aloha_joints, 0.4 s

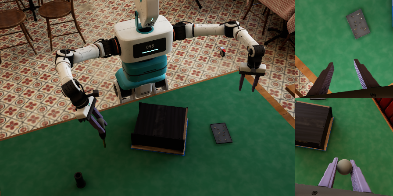R joints 127 54 -121 59 -51 88 122, 560 -402 1097, 21 36 -91, 87 -49 0, 34. L joints 110 55 -100 69 -83 100 -17, 526 437 1018, 1 2 -100, -52 -85 -2, 59. Torso joints 337. Base. Camera 1446 -502 2160, -66 24 -71, 36 93 -2
[1.911, 0.963, -1.739, 1.211, -1.446, 1.743, -0.305, 0.46, 2.215, 0.945, -2.108, 1.038, -0.895, 1.528, 2.132, 0.26, 0.337, 0.000, 0.000, 0.000]

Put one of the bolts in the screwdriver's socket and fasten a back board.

[1.896, 0.952, -1.740, 1.217, -1.445, 1.726, -0.275, 0.51, 2.216, 0.945, -2.107, 1.036, -0.895, 1.531, 2.131, 0.01, 0.337, 0.000, 0.000, 0.000]
